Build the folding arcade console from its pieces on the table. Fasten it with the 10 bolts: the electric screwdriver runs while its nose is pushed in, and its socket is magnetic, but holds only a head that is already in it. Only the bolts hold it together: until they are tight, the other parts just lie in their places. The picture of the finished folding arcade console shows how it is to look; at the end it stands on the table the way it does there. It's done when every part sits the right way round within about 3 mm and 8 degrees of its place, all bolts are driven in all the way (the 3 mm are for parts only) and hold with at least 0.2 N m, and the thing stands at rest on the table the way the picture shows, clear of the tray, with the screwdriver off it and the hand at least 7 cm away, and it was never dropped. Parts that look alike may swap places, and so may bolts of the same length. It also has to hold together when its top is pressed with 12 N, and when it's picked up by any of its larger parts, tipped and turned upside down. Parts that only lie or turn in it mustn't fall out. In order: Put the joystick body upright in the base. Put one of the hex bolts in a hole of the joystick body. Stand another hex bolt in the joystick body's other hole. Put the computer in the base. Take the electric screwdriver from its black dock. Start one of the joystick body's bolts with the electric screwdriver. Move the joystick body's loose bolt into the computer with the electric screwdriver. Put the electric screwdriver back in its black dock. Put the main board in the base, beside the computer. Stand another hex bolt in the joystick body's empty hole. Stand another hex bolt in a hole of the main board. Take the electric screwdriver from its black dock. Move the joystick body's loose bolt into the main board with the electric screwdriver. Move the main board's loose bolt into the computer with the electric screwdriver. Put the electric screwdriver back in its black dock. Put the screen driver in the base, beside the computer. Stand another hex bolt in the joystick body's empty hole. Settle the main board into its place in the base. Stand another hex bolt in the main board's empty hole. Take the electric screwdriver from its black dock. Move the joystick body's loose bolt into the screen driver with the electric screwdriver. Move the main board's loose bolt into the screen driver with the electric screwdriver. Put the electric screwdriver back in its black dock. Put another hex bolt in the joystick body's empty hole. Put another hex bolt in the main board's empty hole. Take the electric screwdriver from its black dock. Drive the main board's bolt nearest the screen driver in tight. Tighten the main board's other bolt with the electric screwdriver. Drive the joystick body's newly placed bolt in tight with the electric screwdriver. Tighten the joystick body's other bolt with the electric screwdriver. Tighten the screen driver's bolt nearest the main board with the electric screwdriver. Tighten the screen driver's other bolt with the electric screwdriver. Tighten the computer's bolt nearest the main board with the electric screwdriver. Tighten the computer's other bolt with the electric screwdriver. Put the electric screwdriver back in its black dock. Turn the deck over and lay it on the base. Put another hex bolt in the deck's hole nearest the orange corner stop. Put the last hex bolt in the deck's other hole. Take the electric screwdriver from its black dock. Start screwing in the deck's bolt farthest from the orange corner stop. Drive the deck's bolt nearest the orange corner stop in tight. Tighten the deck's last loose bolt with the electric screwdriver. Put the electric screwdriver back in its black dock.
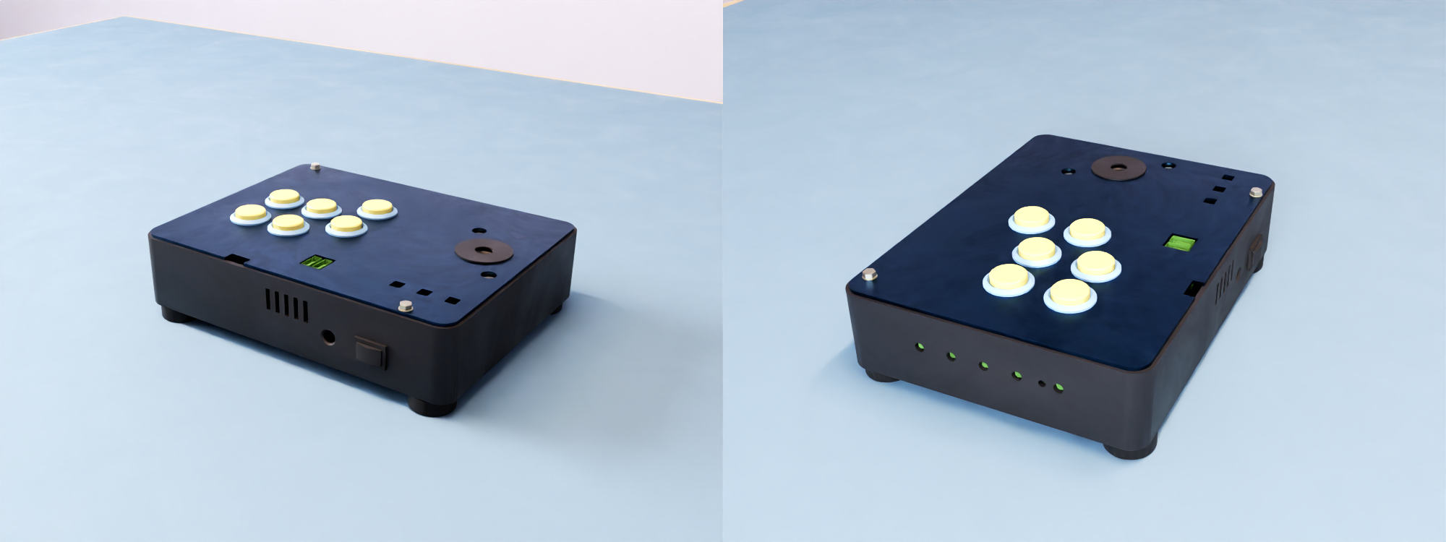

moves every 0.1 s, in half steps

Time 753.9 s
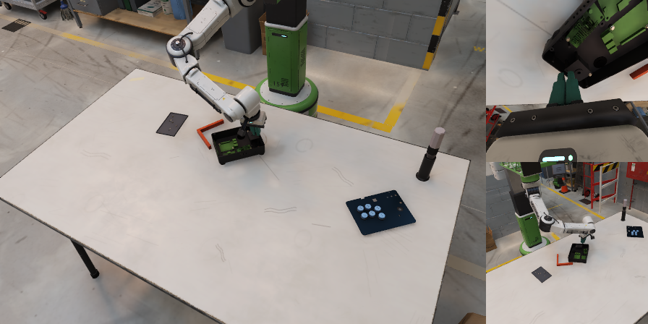C546 R493763541509596528404500529006e426684574

R501518502
R501530502
R500530500
R499522498
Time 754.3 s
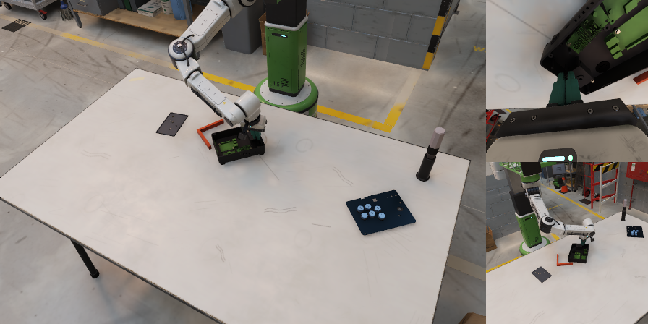C546 R493769541509596528404500529006e427687574

R500512500
R500504500
hold
R500502500
hold
